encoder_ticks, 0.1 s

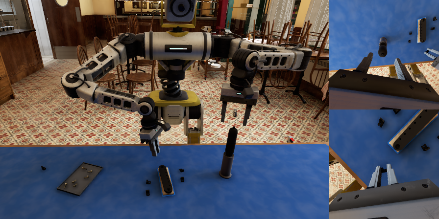R joints 60 43 -97 120 -126 68 18, 321 -98 46, 7 18 -98, 91 -42 -1, 17. L joints 88 46 -84 112 90 -95 -135, 409 172 245, 0 0 -100, -34 -94 0, 62. Torso joints 441. Base. Camera 1024 -98 588, -90 4 -44, 4 100 2
2735,2536,945,3415,613,2821,2254,17,3050,2577,1094,3318,3077,969,515,62,441,0,0,2048

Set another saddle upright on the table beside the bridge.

2758,2593,935,3378,710,2696,1952,11,3050,2577,1094,3318,3077,969,515,62,441,0,0,2048
